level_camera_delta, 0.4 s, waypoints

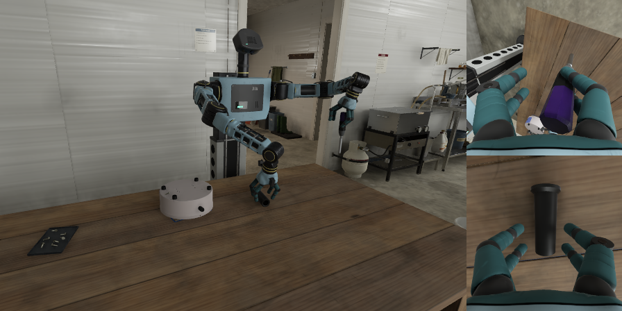R 138 515 1074, -10 95 28, 94 0 33, 59, tips 19 -38 131, 19 37 131, -19 37 131, -19 -37 131. L 545 251 1407, -29 94 18, 62 32 -71, 49, tips 21 32 131, 19 -34 131, -19 -34 131, -19 40 131. Base. Camera 1320, 1 30 95, 100 -2 0

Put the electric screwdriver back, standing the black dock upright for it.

R500520500499500500498t500502500i500499500m500499500r500502500 L500500500499501499502t498502499i500500500m500500500r500493499 B500500500
